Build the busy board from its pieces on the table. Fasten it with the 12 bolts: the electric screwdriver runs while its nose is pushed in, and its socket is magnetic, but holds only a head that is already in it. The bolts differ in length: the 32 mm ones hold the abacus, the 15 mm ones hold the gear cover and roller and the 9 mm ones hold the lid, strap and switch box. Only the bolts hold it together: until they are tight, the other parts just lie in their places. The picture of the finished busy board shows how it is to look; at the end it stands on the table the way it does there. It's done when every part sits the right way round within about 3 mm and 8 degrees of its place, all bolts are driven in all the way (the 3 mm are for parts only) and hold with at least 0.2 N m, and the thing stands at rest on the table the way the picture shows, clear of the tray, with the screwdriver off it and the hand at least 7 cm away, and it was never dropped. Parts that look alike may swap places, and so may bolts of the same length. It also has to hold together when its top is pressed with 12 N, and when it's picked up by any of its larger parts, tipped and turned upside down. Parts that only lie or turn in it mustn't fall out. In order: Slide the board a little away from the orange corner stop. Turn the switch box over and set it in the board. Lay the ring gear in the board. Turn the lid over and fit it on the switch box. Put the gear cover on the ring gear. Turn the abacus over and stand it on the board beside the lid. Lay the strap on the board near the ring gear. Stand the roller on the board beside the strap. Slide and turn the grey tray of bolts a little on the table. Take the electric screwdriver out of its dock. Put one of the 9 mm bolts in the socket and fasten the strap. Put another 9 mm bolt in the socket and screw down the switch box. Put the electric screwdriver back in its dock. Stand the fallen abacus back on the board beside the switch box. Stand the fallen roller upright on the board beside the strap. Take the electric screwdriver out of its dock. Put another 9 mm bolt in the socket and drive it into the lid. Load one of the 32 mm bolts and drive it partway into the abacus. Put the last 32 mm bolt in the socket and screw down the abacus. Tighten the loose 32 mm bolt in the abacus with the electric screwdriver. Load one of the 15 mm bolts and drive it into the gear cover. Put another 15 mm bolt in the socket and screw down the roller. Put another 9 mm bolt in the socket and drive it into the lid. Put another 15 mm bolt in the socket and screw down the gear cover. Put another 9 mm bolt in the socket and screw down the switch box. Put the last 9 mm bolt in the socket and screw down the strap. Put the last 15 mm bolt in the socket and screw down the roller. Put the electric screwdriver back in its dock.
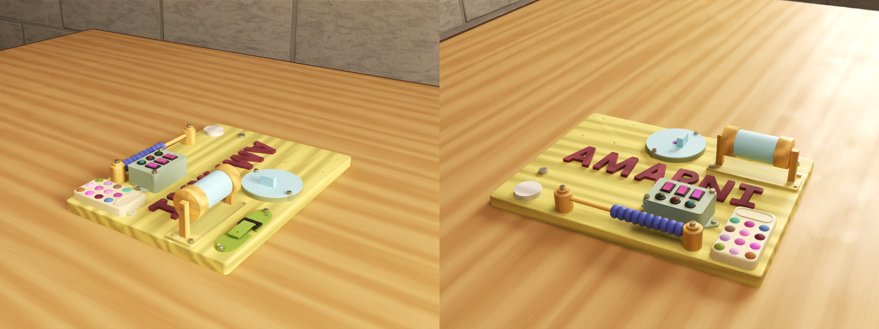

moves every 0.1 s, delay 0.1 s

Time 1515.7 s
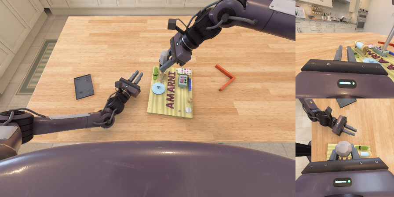C562 R519611347442581500500501600034e611541295 L493640365549500587587502451016e404599278 E500562

R509518495
R503516497
R500513498
R500508498
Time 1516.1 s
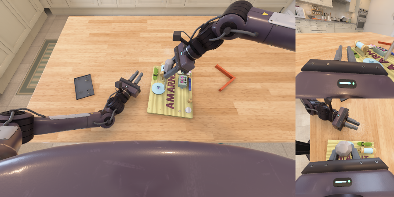C562 R523619345442581499500501600034e614544292 L493641365549500587587501451016e404599277 E500562

R500503498
hold
hold
hold
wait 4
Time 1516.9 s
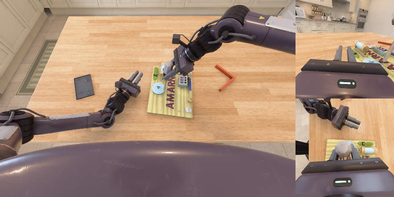C562 R523621345442581499500501600034e614545293 L493641365549500587587501451016e404599277 E500562

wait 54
R500499499
R499500500
R498501500
R498501500
R499501499
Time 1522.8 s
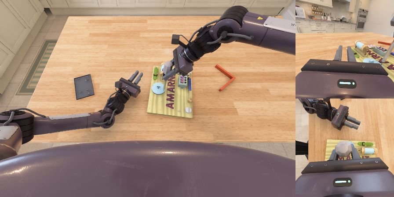C562 R522621345442581499500501600034e614545293 L493641365549500587587501451016e404599277 E500562

hold
R501500498
R501500499
R500501499
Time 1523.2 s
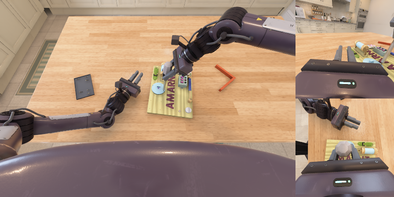C562 R522622345442581499500501600034e614546293 L493641365549500587587502451016e404599278 E500562

R500501499500500500500
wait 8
R500499499
R500497498
R500496498
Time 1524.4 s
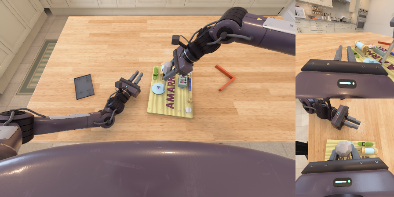C562 R522622345441581499500501600034e614546293 L493641365549500587587501451016e404599278 E500562

hold
R501497499
R502497498
R502498498
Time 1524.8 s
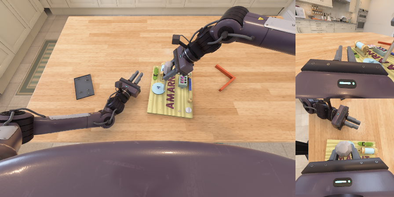C562 R523621345442581499500501600034e614546293 L493641365549500587587501451016e404599278 E500562

R500500498
R499501499
R499501499
R500501499
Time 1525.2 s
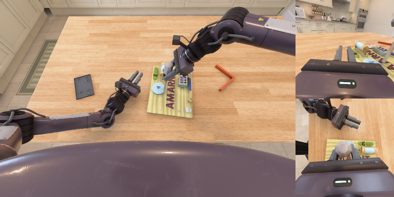C562 R523622345442581499500501600034e614546292 L493641365549500587587502451016e404599278 E500562

R500501499
hold
hold
R499499499
hold
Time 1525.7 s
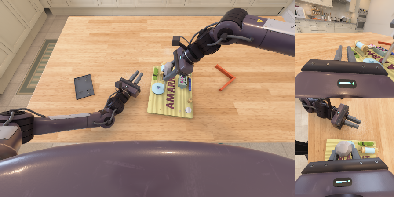C562 R523623345442581499500501600034e614546293 L493641365549500587587502451016e404599277 E500562

hold
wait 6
R500499499
R500501499
R500502499
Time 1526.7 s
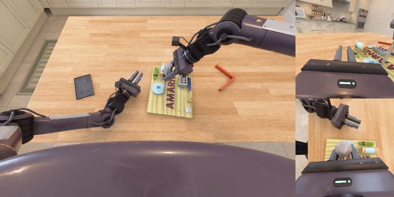C562 R523623345442581499500501600034e614546293 L493641365549500587587501451016e404599278 E500562

R500501499
R500500499
R500500498
hold
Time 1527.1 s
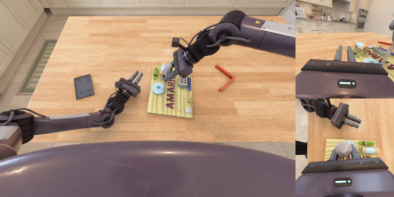C562 R523624345442581499500501600034e614547293 L493641365549500587587502451016e404599278 E500562

R499500498
R499500499e497497502
Le501498503
R500500499e499501502
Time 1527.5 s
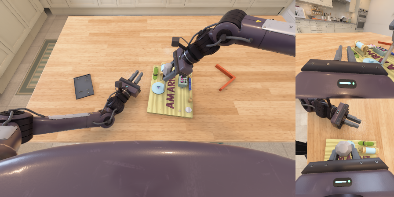C562 R523623345442581499500501600034e613545293 L493640365549500587587502451016e404598278 E500562

hold
hold
hold
hold
